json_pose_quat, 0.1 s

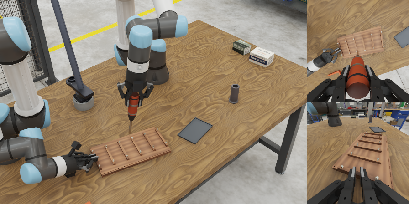R 367 -187 41, -6 90 -43, 100 7 0, 10. L 442 -9 290, -8 -13 -99, 49 86 -15, 38. Camera 1312 -627 1140, -60 49 -63, 65 76 -2
{"right": {"position": [0.367, -0.187, 0.041], "rotation": [0.391, -0.576, -0.618, -0.364], "gripper": 0.010}, "left": {"position": [0.442, -0.009, 0.290], "rotation": [0.022, -0.258, -0.963, 0.071], "gripper": 0.038}}

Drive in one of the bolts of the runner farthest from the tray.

{"right": {"position": [0.367, -0.186, 0.038], "rotation": [0.389, -0.579, -0.620, -0.359], "gripper": 0.011}, "left": {"position": [0.439, -0.061, 0.279], "rotation": [0.021, -0.258, -0.962, 0.085], "gripper": 0.000}}
